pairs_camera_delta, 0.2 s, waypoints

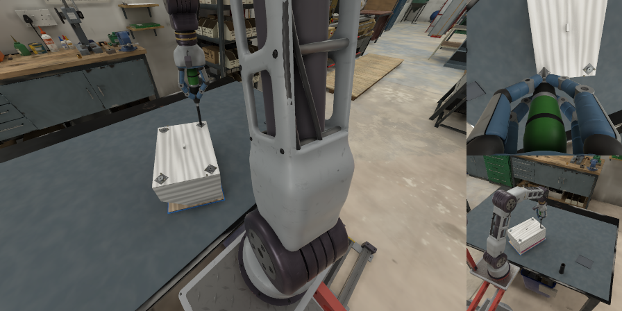R -136 -225 577, -1 70 72, -98 13 -14, 4, tips 19 -10 145, 18 10 145, -18 12 145, -18 -12 145. Base. Camera 570, 0 -70 -72

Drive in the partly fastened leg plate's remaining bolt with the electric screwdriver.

position x=+0 y=+1 z=-1 grip=-4 thumb thumb_x=-3 thumb_y=+26 thumb_z=-16 index index_x=+5 index_y=-36 index_z=-25 middle middle_x=+5 middle_y=-38 middle_z=-26 ring ring_x=+5 ring_y=+38 ring_z=-26 | base forward=+0 left=+0 turn_left=+0.0
